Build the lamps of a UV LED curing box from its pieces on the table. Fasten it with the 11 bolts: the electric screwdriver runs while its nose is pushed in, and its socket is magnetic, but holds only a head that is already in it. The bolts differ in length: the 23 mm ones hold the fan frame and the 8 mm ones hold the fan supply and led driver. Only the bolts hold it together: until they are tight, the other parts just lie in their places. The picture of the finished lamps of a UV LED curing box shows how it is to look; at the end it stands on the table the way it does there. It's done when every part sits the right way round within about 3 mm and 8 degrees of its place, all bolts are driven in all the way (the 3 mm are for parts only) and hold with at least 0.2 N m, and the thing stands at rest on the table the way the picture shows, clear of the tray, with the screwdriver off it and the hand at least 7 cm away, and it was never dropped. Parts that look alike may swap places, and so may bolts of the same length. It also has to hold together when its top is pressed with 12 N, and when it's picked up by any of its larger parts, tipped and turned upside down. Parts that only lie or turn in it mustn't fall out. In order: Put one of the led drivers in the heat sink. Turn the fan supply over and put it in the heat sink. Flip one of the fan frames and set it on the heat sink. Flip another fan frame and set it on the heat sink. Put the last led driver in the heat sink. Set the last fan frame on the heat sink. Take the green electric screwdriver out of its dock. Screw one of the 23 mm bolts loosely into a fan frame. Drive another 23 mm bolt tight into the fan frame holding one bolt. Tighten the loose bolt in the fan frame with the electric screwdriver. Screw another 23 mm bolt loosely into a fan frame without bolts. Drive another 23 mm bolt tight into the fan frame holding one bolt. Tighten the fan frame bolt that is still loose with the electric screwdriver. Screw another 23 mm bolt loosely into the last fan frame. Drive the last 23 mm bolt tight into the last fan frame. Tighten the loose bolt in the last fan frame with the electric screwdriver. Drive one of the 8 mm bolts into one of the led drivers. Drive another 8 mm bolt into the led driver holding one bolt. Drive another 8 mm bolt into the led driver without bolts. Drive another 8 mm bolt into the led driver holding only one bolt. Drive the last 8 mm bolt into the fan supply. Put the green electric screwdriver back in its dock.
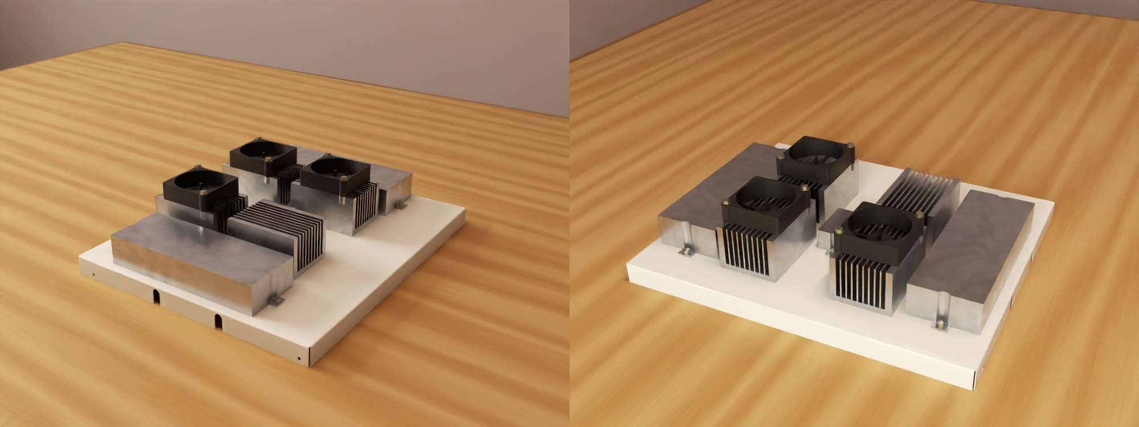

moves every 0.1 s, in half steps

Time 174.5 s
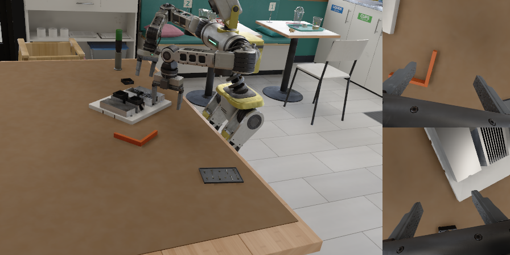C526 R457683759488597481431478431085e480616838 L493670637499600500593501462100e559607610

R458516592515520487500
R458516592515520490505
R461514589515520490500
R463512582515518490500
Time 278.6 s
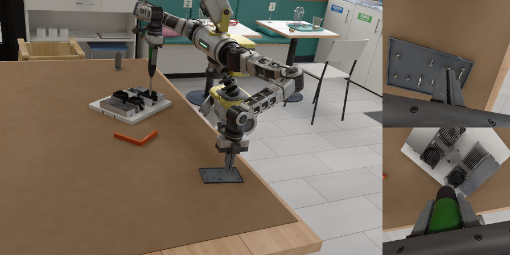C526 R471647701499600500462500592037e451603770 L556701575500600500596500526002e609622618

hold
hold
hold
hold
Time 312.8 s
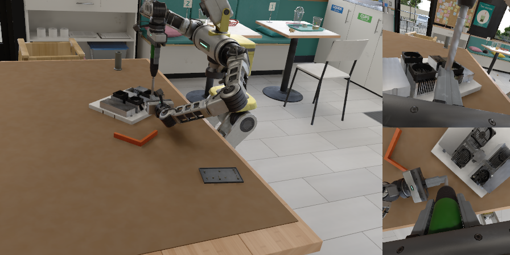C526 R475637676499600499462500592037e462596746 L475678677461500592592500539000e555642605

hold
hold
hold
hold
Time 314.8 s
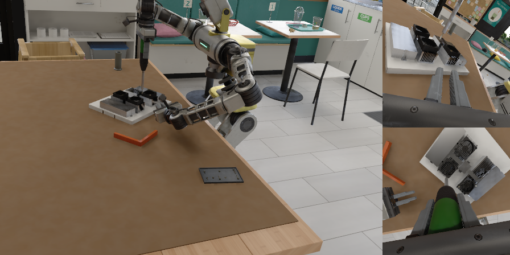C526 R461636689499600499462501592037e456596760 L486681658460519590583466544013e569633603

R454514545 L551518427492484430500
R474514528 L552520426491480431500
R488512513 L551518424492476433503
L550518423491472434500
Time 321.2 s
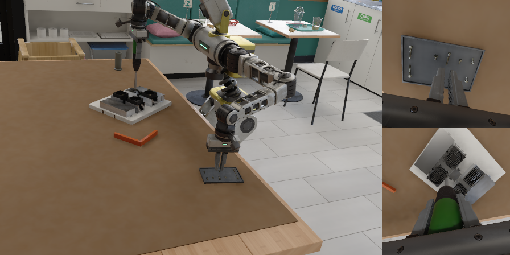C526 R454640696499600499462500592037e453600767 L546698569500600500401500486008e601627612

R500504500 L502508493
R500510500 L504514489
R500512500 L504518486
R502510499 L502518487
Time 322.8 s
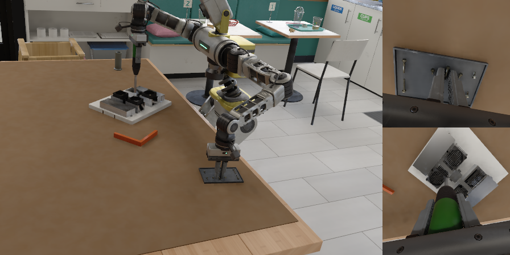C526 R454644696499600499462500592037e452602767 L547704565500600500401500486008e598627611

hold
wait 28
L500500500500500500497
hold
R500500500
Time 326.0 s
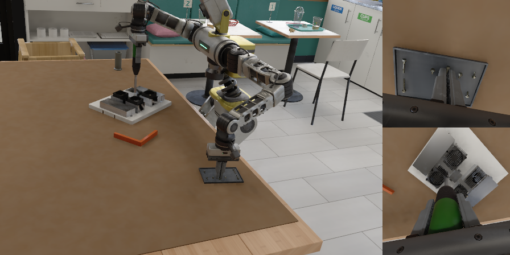C526 R454645696499600499462500592037e452602767 L547704565500600500401500486002e598627611

R500502500
R500504500
R500504500
R500504500
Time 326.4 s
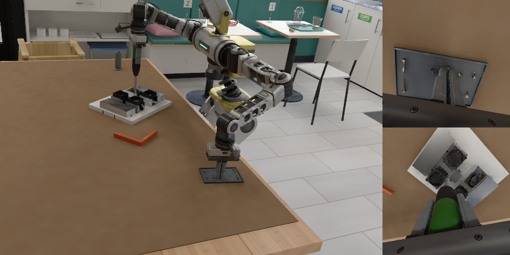C526 R454646696499600499462500592037e452602767 L547704565500600500401500486002e598627611

R500504500
hold
hold
L500498500
L500492500
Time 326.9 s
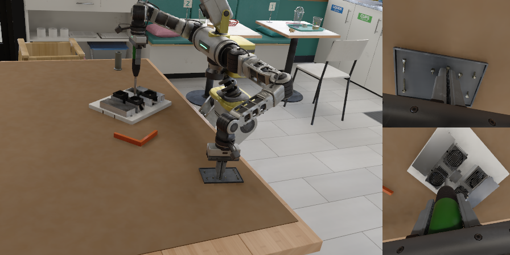C526 R454646696499600499462500592037e452603767 L547704565500600500401500486002e598627611

L500484500
L502482499
L502486499
L500492500
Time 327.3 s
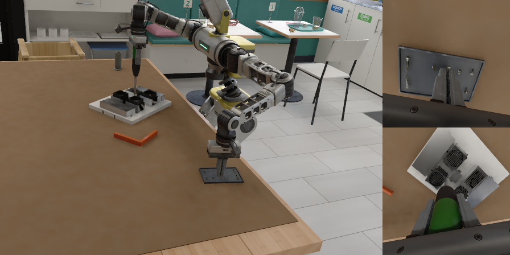C526 R454646696499600499462500592037e452603767 L547701565500600500401500486002e599627611

hold
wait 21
R500496500
R500494500
hold
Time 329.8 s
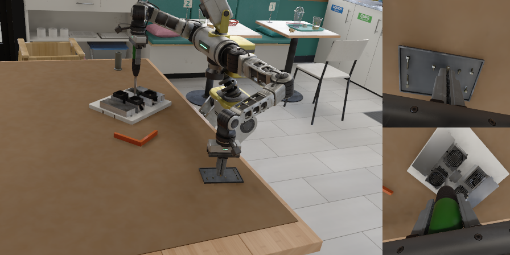C526 R453646696499600499462500592037e452603767 L547701565500600500401500486002e599627611

hold
R500500500
R500502500
R501502502
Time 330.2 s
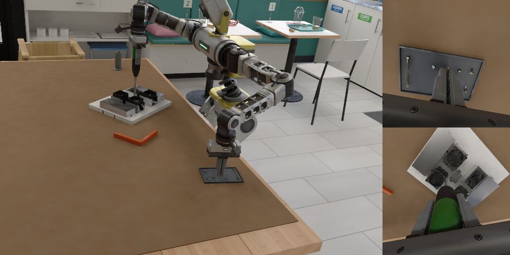C526 R453646696499600499461500592037e452603767 L547701565500600500401500486002e599627611

hold
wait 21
R500498500
R500496500
R502494499
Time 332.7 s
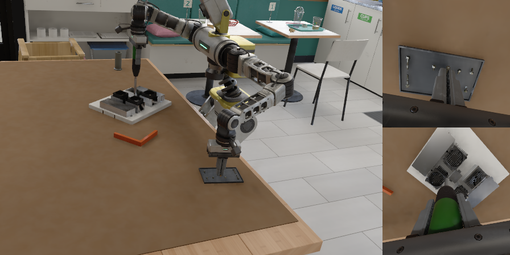C526 R454646696499600500462500592037e452603767 L547701565500600500401500486002e599627611

L500498500
R500496500
hold
R500500500
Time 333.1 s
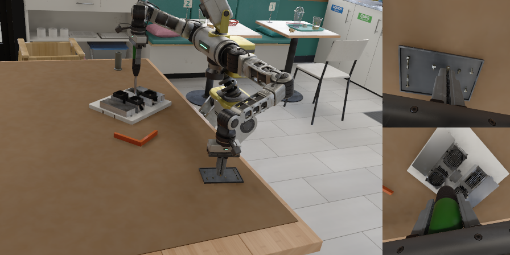C526 R454646696499600500462500592037e452603767 L547700565500600500401500486002e599627611

R500502500
hold
hold
hold
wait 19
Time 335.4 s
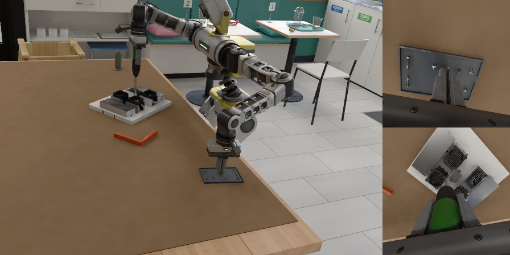C526 R454647696499600500462500592037e452603767 L547700565500600500401500486002e599627611

R500500500 L494500508503506503500
L484498522507516505500
R500504500 L473494542513530510500
R500508500 L461490562520544514500
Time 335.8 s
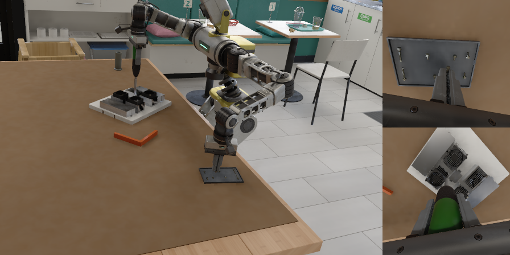C526 R454647696499600500461500592037e452603767 L543700570496600506400496498002e599627611

R500510500 L453488575524554519500
L447488583524558522500
R500508500 L447486585524558524500
L448486584525556529500
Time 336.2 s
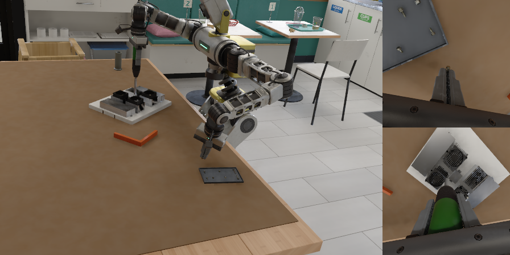C526 R454647696499600499461500592037e452603767 L531696590486595530413474542002e598627611

L447486583523556533500
L447486583520554536500
L447484583518552540500
L447484583518550542500
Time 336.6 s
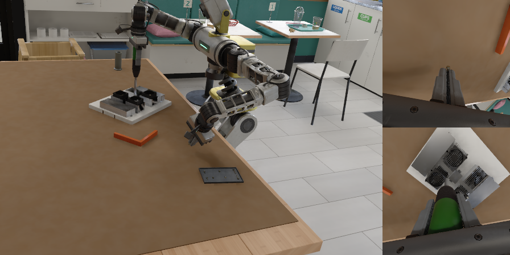C526 R454647696499600499461500592037e452603767 L519693609478583551447446566002e595627609

L447484583515548545500
L449486581515546548500
L449484581515544551500
L447484580513540552500
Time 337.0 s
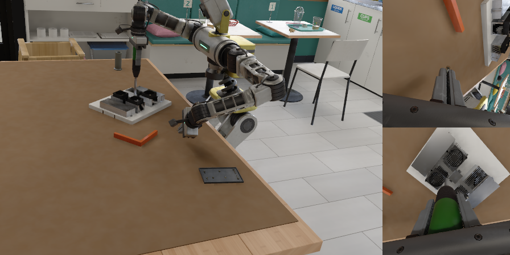C526 R454647696499600499461500592037e452603767 L507690627470567568496428569002e590628607

L449484578511538556500
L449484578510536557500
L449482578511532559500e458506488
L449480578510528560500
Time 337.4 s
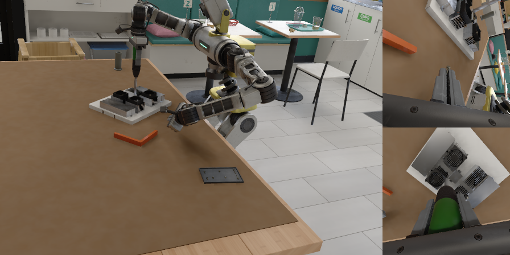C526 R454647696499600500461500592037e452603767 L498686642466549580539430560002e582630605

L450482577508524564500
L450482577508522564500e449518493
L450482577508518564500
L452482576506514566500
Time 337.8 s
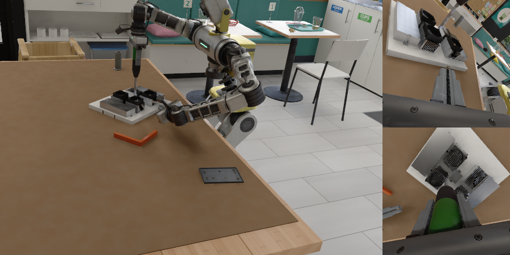C526 R454647696499600499461500592037e452602767 L486682660462526589577456546002e570634603

L455482573506512566500e446538502
L457482569507508563500
L463486555505504551500
L474490538503502534500
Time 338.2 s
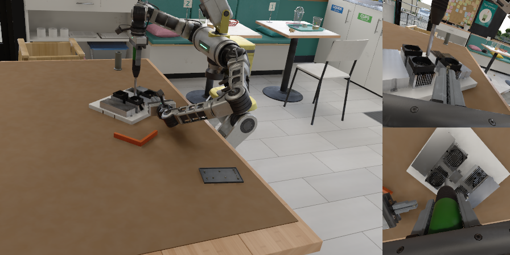C526 R454647696499600499461500592037e452603767 L477679676461503592592495539002e559643605

L487494519501502520500
L495498507501500507500
hold
hold
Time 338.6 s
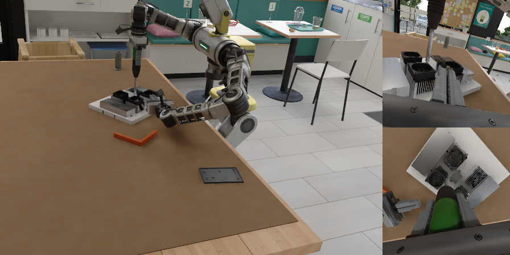C526 R454648696499600499461500592037e452603767 L475678677461500592592500539002e557646605

hold
hold
hold
hold
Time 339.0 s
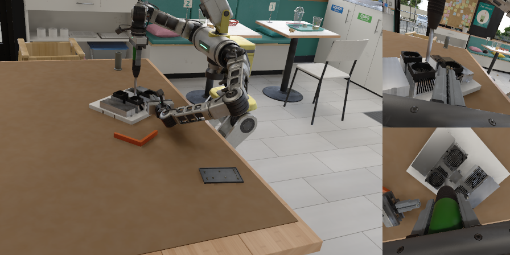C526 R454648696499600499461500592037e452603767 L475678677461500592592500539002e557646605

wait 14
R500502500
R500498500
R502492499
R503484495
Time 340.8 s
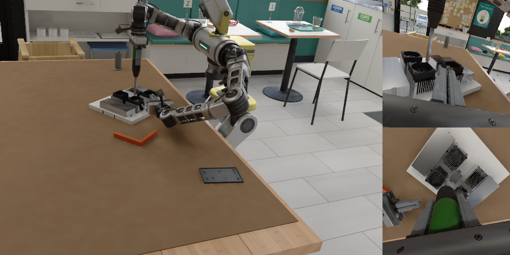C526 R454647696499600499462500592037e452603767 L475678677461500592592500539002e557646605

R514470485500500500500
R527460474
R540460460
R548458448
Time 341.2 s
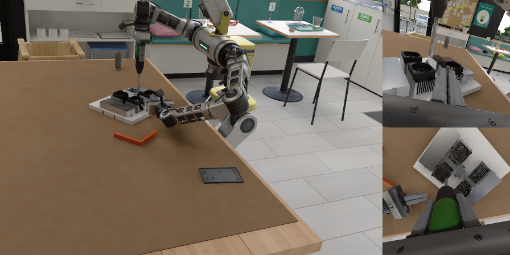C526 R459640690499600500462500592037e455599761 L475678677461500592592500539002e557646605

R555456442
R557460443
R548472451
R534484463
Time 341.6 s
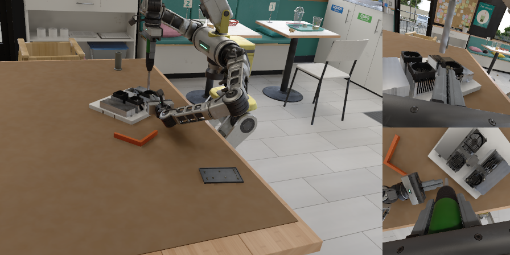C526 R471632678499600500461500592037e463595748 L475678677461500592592500539002e557646605

R520496480
R509502492
R502504499
hold
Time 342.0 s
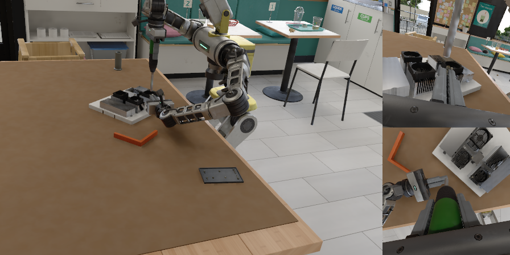C526 R474632675499600500461500592037e464595745 L475678677461500592592500539002e557646605

hold
hold
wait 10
R503500500
R507504502
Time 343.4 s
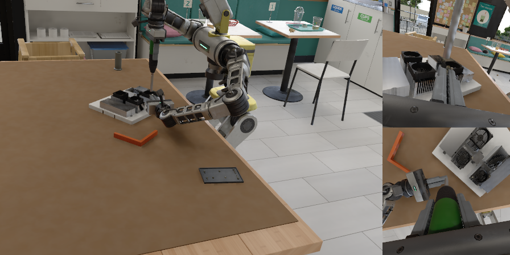C526 R474633675499600500461500592037e464595745 L475678677461500592592500539002e557646605

R508508503
R508512503
R505512503e498498504
R503512500 L500498500
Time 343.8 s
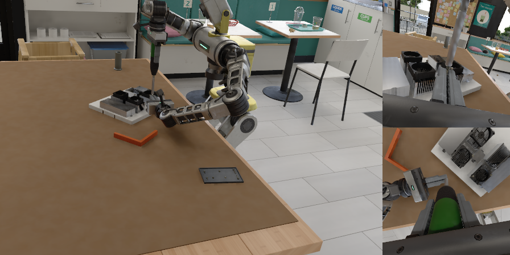C526 R475636676499600500462500592037e463595746 L475678677461500592592500539002e557646605

R503510500
R503510500
R500510500 L500496500
R500510500
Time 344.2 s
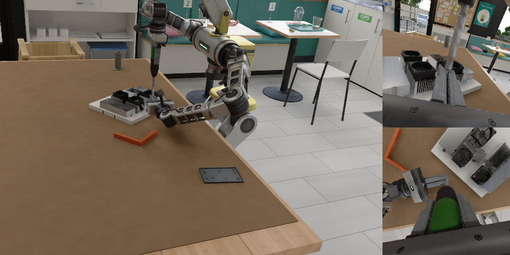C526 R475638676499600500461500592037e463596746 L475678677461501592592500539002e557646605

hold
R500506500
L501494502501500502497
hold
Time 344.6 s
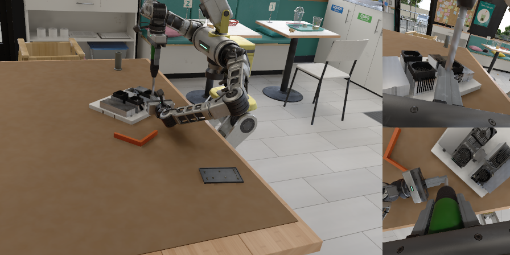C526 R475638676500600499461500592037e463596746 L476678677461501592592500539000e558645605

L500496500
hold
hold
hold
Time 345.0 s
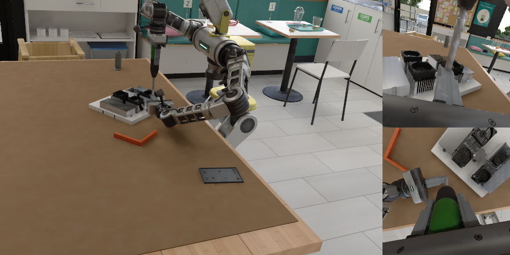C526 R475638676499600499461500592037e463596746 L476678677461501592592500539000e558645605

R501502502
R500498503
R498498501
R498498501
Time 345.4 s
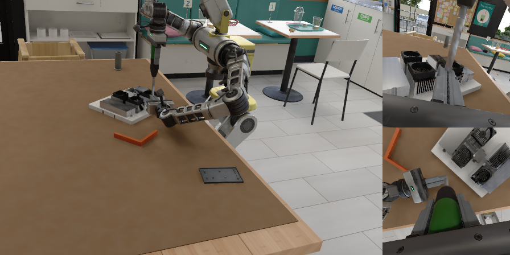C526 R475638676499600499462500592037e463596746 L475678677461501592592500539001e558645605

L500498500501500502508
hold
hold
L500498500502500499508
hold
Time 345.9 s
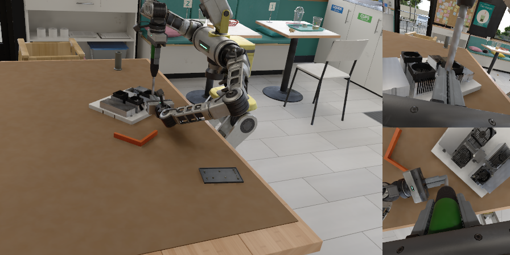C526 R475638676499600499462500592037e463596746 L475678677461500592592500539002e557646605

L500498500500500500500
hold
hold
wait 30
L500500500500500500515
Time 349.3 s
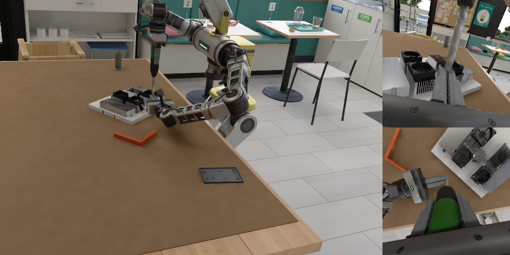C526 R475638676499600499461500592037e463596746 L475678677461500592592500539002e557646605

L500500500500500500511
hold
hold
hold
R500494500 L502502496
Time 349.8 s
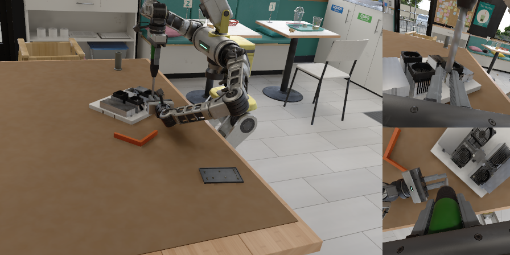C526 R475638676499600500461500592037e463596746 L475678677461500592592500539013e557646605

R500492500 L503500492
R493490501 L510500481
R484488503 L515502469497500500500
R461490507 L528506452490500498500
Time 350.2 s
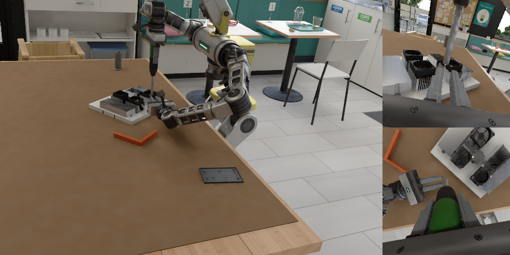C526 R473637676499600500461500592037e463596746 L477678673461501592592500539013e560644605

R440496512 L541510441483500496500
R432506513 L552514432475502492500
R440514512 L561516427468502491500
R460516508 L567518424464502492500
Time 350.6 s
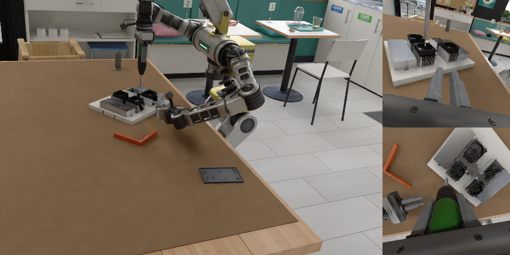C526 R460638679499600500461500592037e460598750 L488681658462520590592503538013e573637604

R483512504 L567520424464502492503
R494506502 L568520423464502489500
L570520422464504489497
L570518422462504490500
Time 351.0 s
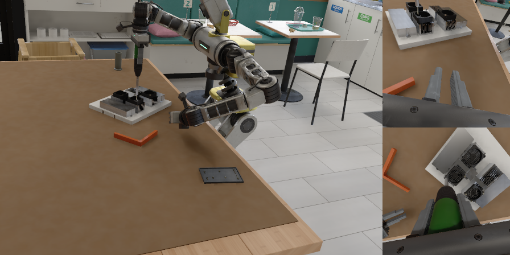C526 R457640679499600500461500592037e459600750 L504685641466547582593506536015e587630606

L570516422462504490500
L570516422464504489500
L568516420464504489497e543490519
L570518419464504489500
